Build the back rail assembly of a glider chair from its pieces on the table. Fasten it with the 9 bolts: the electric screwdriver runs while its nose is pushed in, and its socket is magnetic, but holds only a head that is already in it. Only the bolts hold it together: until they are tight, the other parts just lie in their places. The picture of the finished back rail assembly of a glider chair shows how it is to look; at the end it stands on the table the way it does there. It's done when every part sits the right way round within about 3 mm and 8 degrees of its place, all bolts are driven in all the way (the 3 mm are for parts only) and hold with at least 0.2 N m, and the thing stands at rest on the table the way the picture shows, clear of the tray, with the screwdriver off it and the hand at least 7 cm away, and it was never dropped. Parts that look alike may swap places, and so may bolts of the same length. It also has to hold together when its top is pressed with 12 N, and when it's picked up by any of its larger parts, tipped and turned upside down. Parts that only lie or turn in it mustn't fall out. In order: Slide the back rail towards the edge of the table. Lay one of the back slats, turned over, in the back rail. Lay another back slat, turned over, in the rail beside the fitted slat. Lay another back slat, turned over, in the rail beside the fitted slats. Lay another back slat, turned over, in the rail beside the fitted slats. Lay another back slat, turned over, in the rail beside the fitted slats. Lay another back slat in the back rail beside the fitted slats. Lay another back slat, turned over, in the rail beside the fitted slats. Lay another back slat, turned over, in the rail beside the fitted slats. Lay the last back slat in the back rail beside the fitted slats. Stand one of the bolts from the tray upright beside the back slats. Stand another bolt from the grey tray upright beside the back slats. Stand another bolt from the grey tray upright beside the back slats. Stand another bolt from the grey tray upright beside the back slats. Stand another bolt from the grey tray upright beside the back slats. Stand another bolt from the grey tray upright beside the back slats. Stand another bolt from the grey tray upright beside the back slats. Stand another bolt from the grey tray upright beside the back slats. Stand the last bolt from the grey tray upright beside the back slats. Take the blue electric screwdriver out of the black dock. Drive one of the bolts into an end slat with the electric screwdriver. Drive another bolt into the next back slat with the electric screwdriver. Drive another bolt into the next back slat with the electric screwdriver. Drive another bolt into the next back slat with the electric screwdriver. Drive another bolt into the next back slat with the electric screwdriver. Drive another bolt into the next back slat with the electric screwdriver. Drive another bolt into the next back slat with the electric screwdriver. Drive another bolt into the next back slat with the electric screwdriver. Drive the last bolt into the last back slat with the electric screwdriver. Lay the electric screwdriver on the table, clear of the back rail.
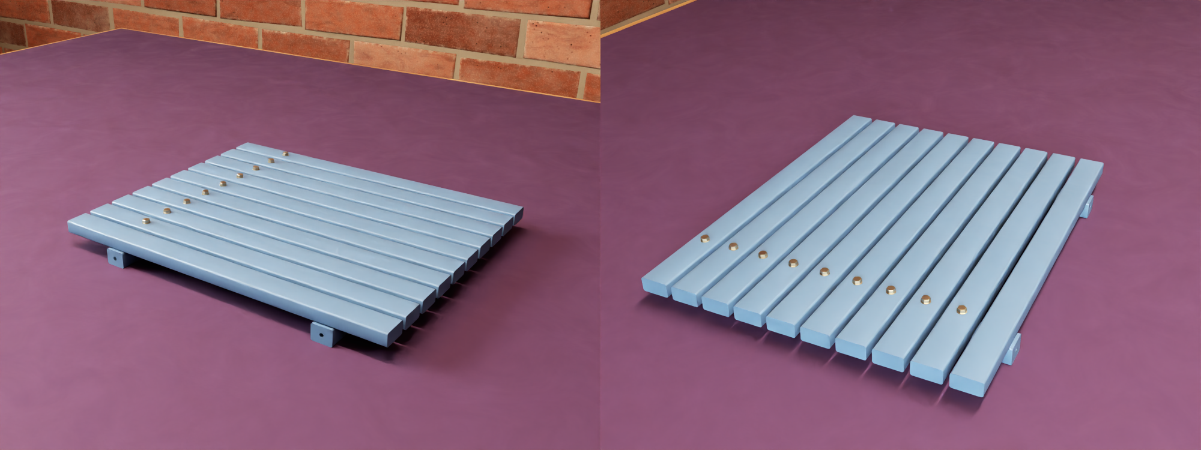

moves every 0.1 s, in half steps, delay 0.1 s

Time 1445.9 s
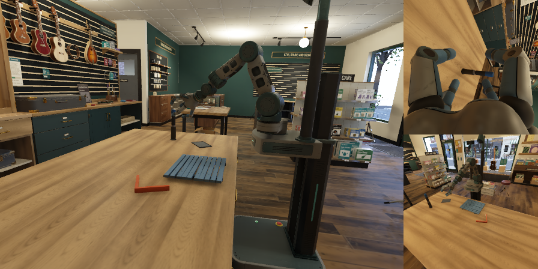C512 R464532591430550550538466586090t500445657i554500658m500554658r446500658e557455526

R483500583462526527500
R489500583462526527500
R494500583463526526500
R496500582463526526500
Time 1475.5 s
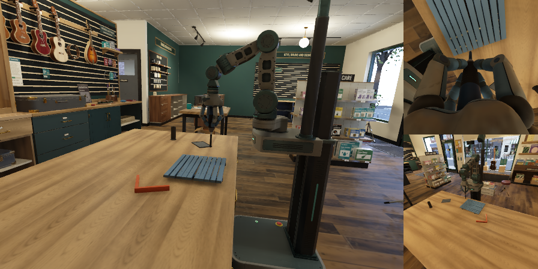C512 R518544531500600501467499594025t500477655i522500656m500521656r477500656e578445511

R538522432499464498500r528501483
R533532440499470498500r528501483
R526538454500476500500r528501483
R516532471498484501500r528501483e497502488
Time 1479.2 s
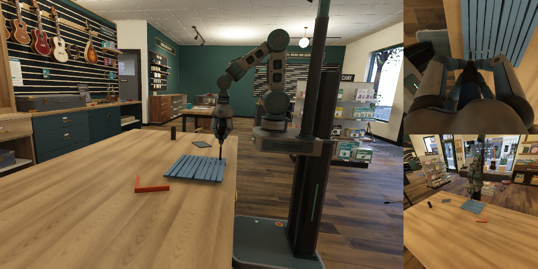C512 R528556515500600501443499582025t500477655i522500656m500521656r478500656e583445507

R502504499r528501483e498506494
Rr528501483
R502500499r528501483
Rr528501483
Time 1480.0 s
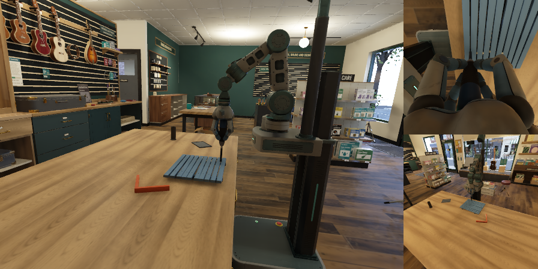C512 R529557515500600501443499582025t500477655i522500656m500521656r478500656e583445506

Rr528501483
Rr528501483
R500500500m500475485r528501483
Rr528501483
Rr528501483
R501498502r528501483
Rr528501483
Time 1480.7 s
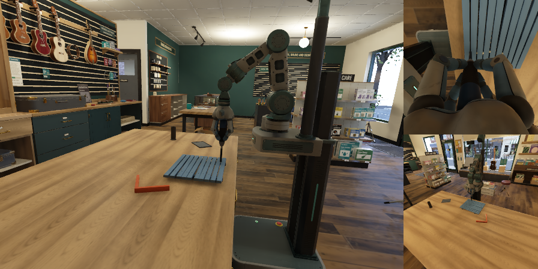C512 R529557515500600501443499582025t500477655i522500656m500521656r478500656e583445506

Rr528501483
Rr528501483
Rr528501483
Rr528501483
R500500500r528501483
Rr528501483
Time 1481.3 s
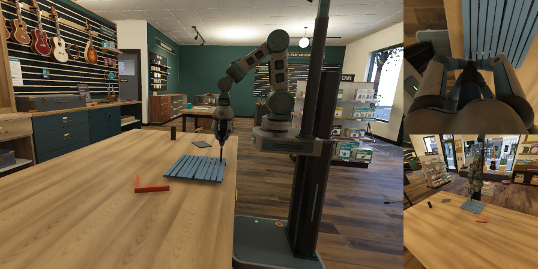C512 R529558515500600501443499582025t500477655i522500656m500521656r478500656e582445506

R500500500r528501483
Rr528501483
Rr528501483
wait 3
R500496500
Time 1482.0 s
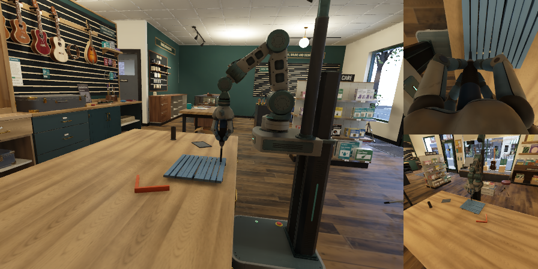C512 R529558515500600501443499582025t500477655i522500656m500521656r478500656e582445506

R500492500
R501494502
R501498502
R500504500
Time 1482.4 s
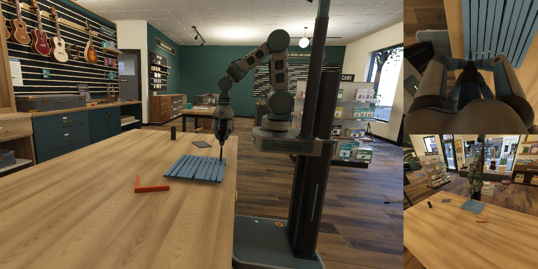C512 R529557515500600501443499582025t500477655i522500656m500521656r478500656e583445506

R500506500
R500506500
R500506500
R500508500
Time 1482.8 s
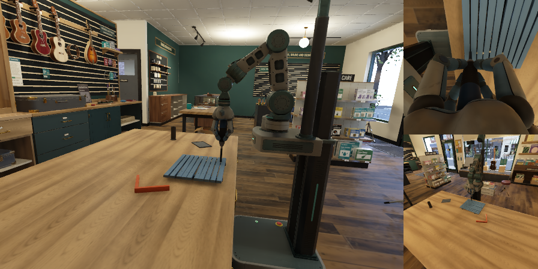C512 R529558515500600501443499582025t500477655i522500656m500521655r478500656e582445506

hold
R500506500
hold
hold
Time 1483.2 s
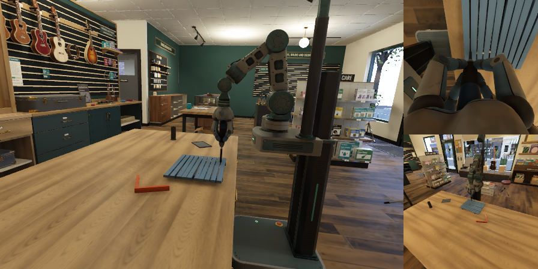C512 R529559515500600501443499582025t500477655i522500656m500521655r478500656e582445506

hold
hold
hold
hold
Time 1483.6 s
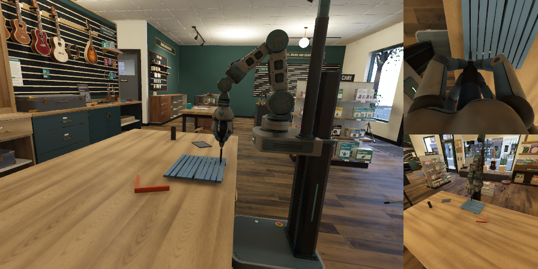C512 R528559515500600501443499582025t500477655i522500656m500521655r478500656e581445506

hold
R501500502
R501494502
R500484500
R500472500
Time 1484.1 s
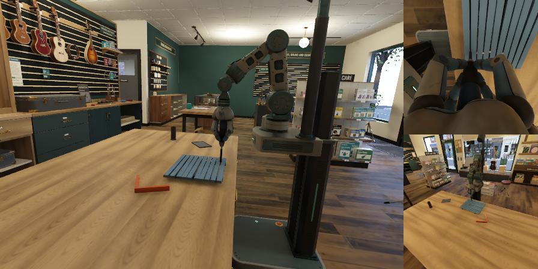C512 R529557515500600501443499582025t500477655i522500656m500521655r478500656e583445506

R498466490
R493470473t500514494
R486478447
R481486424
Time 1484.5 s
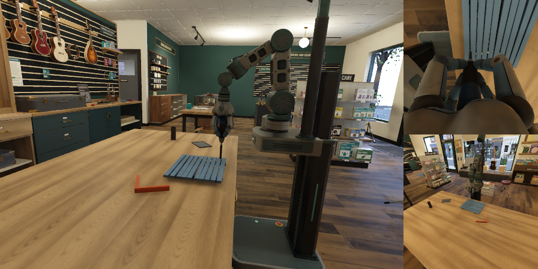C512 R527551509500600501444499583025t500477656i522500656m500521656r478500656e586445505

R477492410
R473494405
R473492405497500499500
R475488404
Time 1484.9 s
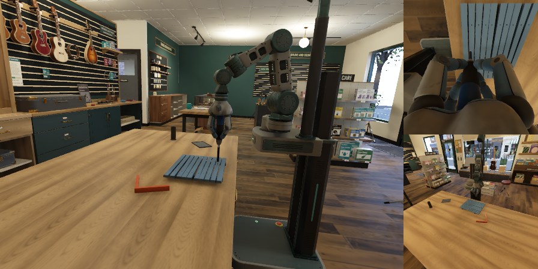C512 R521550490501600501444499583025t500477656i522500656m500521656r478500656e581446501

R478488412e480514469
R482494423
R489500448
R492504477
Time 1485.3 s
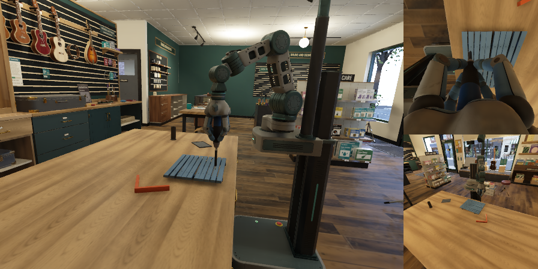C512 R518549473501600501443500582025t500477656i522500656m500521656r478500656e576449495

R496504495
hold
hold
R501498502
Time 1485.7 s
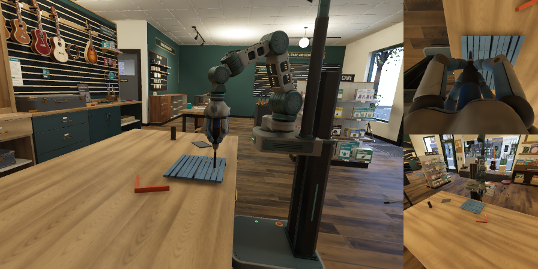C512 R517550472501600500444500583025t500477656i522500656m500521656r478500656e576449495

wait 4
Rt500514493
hold
hold
hold
Ri473500484
hold
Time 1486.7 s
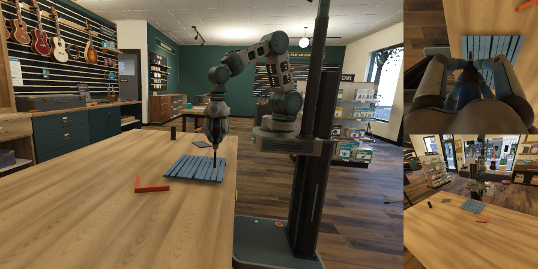C512 R517550472501600500443500582025t500477656i522500656m500521656r478500656e576449495

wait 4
R501498502
R502498506
R504498509
R504498509
R503496507
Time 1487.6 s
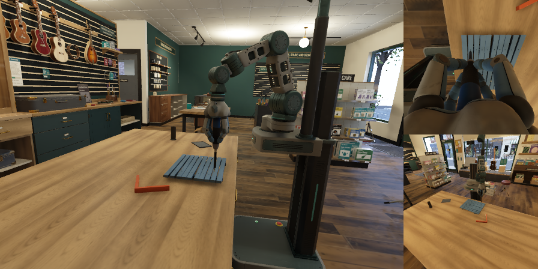C512 R518550474501600500443500582025t500477656i522500656m500521656r478500656e576449495

hold
R501498502
hold
hold
hold
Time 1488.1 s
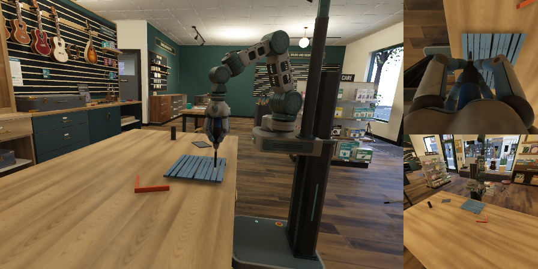C512 R518550474501600500443500582025t500477656i522500656m500521656r478500656e577449496

hold
hold
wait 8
R500502500
R499506498
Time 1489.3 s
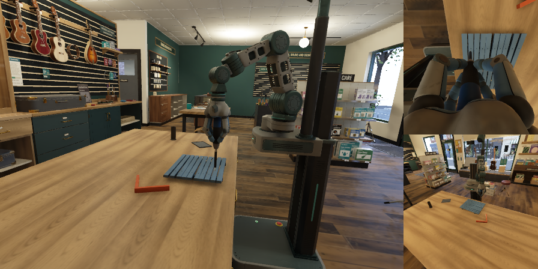C512 R518550474501600500443500582025t500477656i522500656m500521656r478500656e576449495

R498510496
R498510496
R499508498
R499504498
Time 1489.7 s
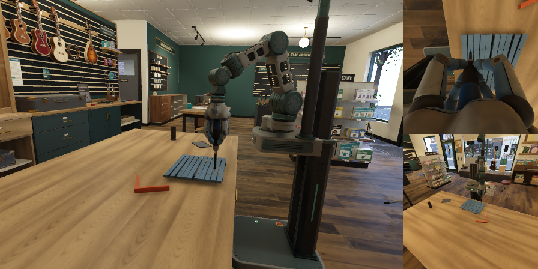C512 R518552474501600500444500583025t500477656i522500656m500521656r478500656e575450495

R499502498
hold
hold
hold
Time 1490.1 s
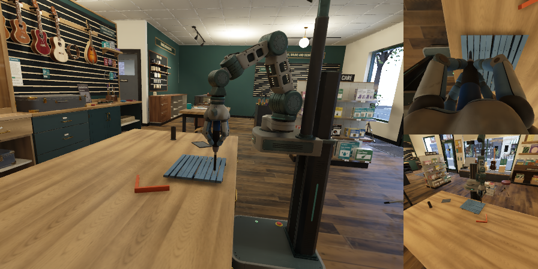C512 R517553473501600500444500583025t500477656i522500656m500521656r478500656e575450495

hold
hold
hold
hold
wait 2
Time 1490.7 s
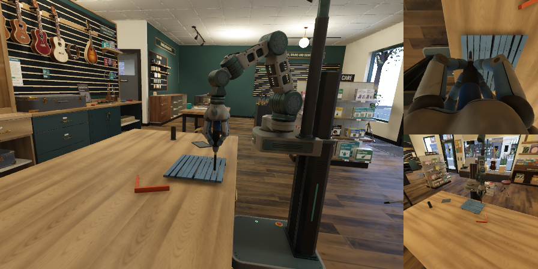C512 R518553473501600500443500582025t500477656i522500656m500521656r478500656e575450495

R501500502
R500502500
R500504500
R500504500
hold
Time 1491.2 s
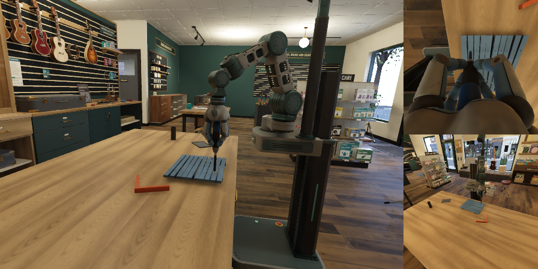C512 R517554473501600500443500582025t500477656i522500656m500521655r478500656e574450494

hold
hold
hold
hold
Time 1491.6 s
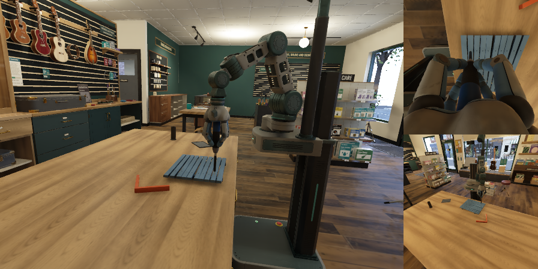C512 R517554473501600500443500582025t500477656i522500656m500521655r478500656e574450494

hold
hold
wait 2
R500494500
R500490500
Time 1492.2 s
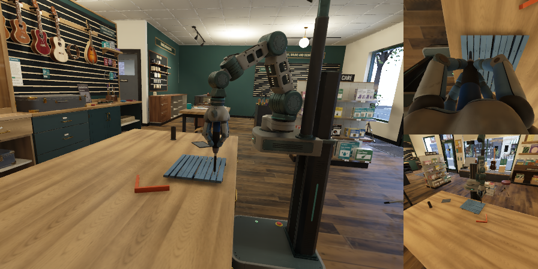C512 R518554473501600500443500582025t500477656i522500656m500521656r478500656e574450494

R500490500
hold
R500502500
R500508500
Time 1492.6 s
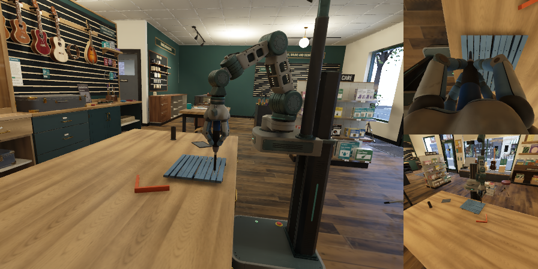C512 R517553473500600500443500583025t500477656i522500656m500521656r478500656e574450494

hold
hold
hold
hold
hold
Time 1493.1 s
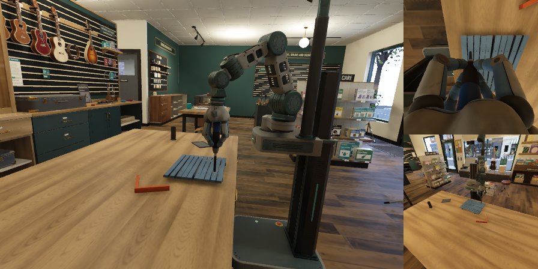C512 R518554473501600500443500582025t500477656i522500656m500521656r478500656e574450494

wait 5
R500500500
R501502502
R501504502
R499504503
R500504500
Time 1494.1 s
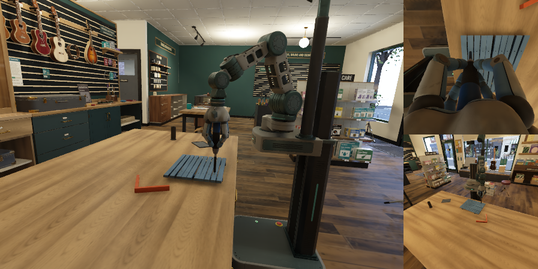C512 R518555473501600500443500582025t500477656i522500656m500521655r478500656e573450494

R500502500
R500502500
hold
R500500500
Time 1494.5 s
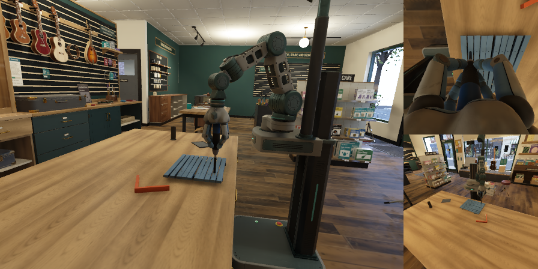C512 R517556473501600500443500582025t500477656i522500656m500521656r478500656e573451494

R500500500
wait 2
R502500499
hold
R503500501
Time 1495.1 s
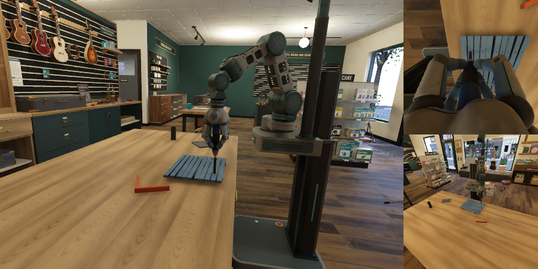C512 R518556473501600500444500583025t500477656i522500656m500521656r478500656e573451494

hold
R500502500
R498504501500500500500
R498506501
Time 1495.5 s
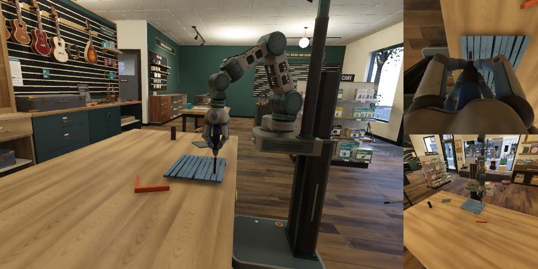C512 R518557473500600500443500582025t500477656i522500656m500521655r478500656e573451494

R498506501
R498506501
R498508501
hold
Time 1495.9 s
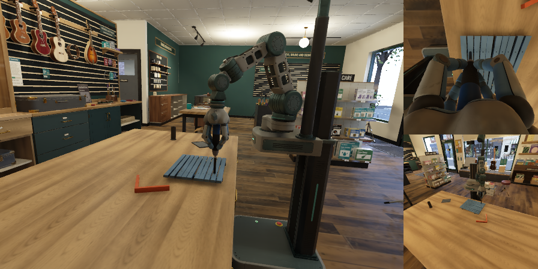C512 R517557473501600500443500582025t500477656i522500656m500521655r478500656e572451494

hold
hold
R500506500
hold
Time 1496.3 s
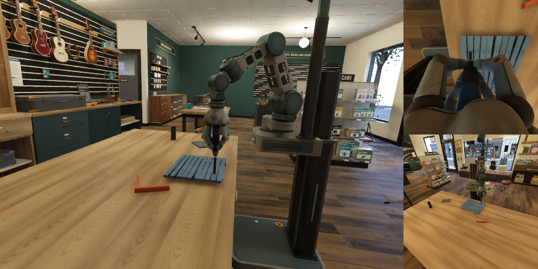C512 R517557473501600500443500582025t500477655i522500656m500521655r478500656e572451494

hold
hold
hold
hold
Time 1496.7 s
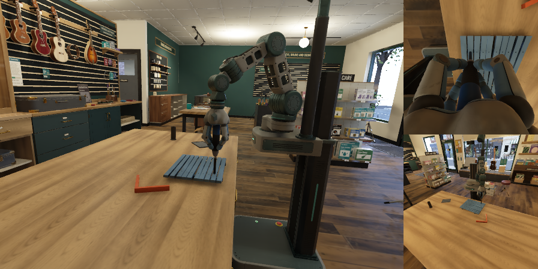C512 R517558473501600500443500582025t500477655i522500656m500521655r478500656e572451494

R500506500
hold
hold
hold
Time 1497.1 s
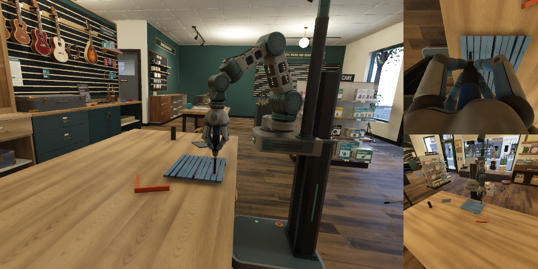C512 R517558473500600500443500582025t500477655i522500656m500521655r478500656e572451494

hold
hold
R500506500
hold
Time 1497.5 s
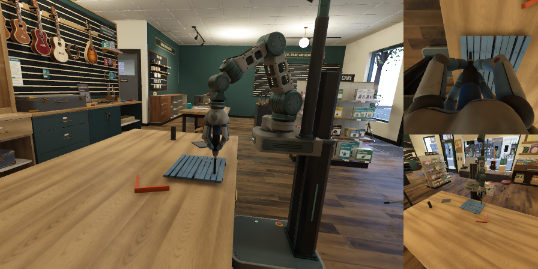C512 R517558473500600500443500582025t500477655i522500656m500521655r478500656e572451494

R500506500
hold
hold
hold
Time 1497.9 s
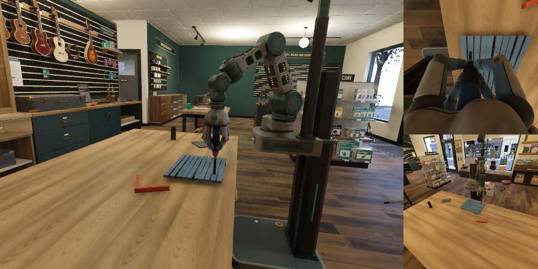C512 R518558473500600500443500582025t500477655i522500656m500521655r478500656e572451494

hold
R500506500
hold
hold
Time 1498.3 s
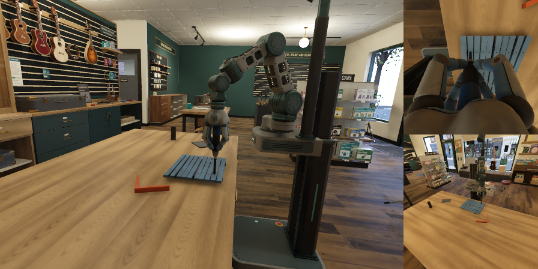C512 R518558473500600500443500582025t500477655i522500656m500521655r478500656e572451494

hold
R501506502
hold
R500506500
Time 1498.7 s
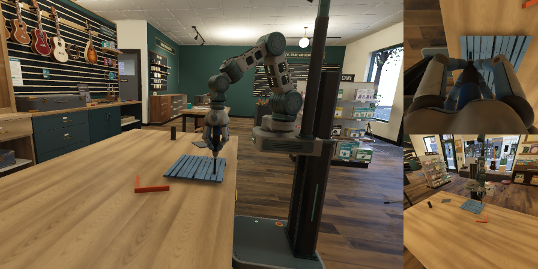C512 R518558473500600500443500582025t500477655i522500656m500521655r478500656e572451494

hold
R500506500
hold
R500508500
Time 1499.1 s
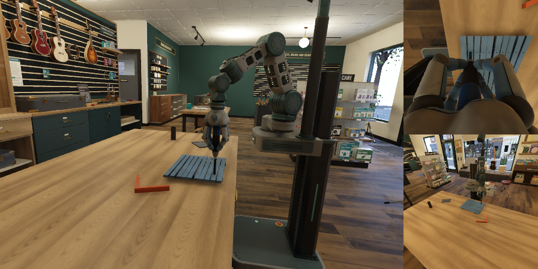C512 R518558473500600500443500582025t500477655i522500656m500521655r478500656e572451494

hold
hold
hold
hold
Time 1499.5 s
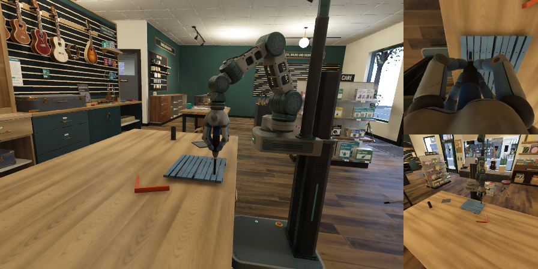C512 R518559473500600500443500582025t500477655i522500656m500521655r478500656e572451493

hold
hold
hold
hold
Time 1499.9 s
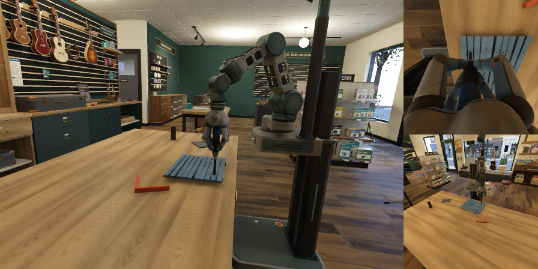C512 R518559473500600500443500582025t500477655i522500656m500521655r478500656e572451493

R501506502
hold
hold
R500508500
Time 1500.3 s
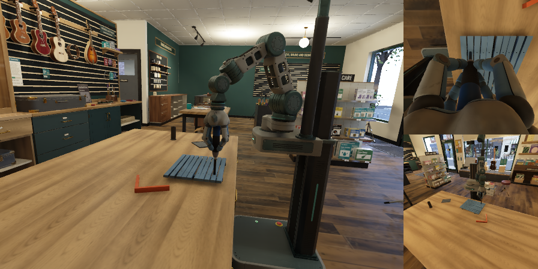C512 R518559473500600500443500582025t500477655i522500656m500521655r478500656e572451494

hold
hold
hold
hold
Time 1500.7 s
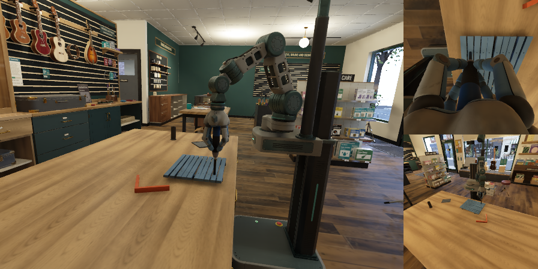C512 R518559473500600500443500582025t500477655i522500656m500521655r478500656e572451493

hold
hold
hold
hold
hold
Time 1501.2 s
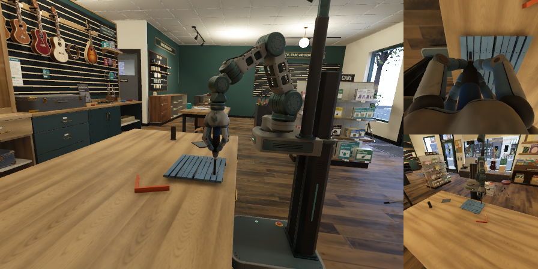C512 R518559473500600500443500582025t500477655i522500656m500521655r478500656e572451493

hold
hold
hold
hold
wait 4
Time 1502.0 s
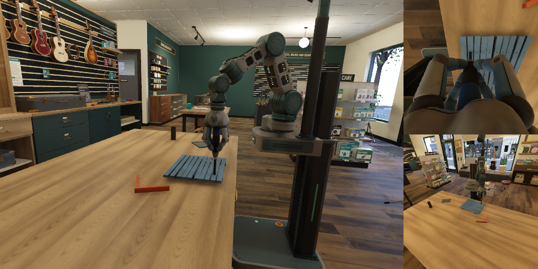C512 R518559473500600500443500582025t500477655i522500656m500521655r478500656e572451493

hold
hold
hold
hold
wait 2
